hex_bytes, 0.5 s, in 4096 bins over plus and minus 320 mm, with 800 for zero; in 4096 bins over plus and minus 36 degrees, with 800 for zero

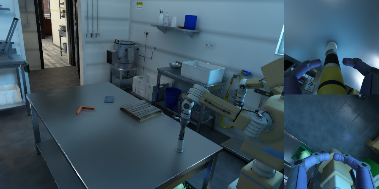R 893 803 1668, 0 100 1, 96 0 -28, 5, tips 0 -12 130, 0 10 130. L 325 771 1226, -3 100 0, 31 1 95, 47, tips 0 33 130, 0 -31 130. Base. Camera 894, 3 37 93, 100 -7 0

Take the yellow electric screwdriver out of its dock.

800800800800800800F458008008008008008007FF7FE8108067E3800A9B8007E780080081F806800800800
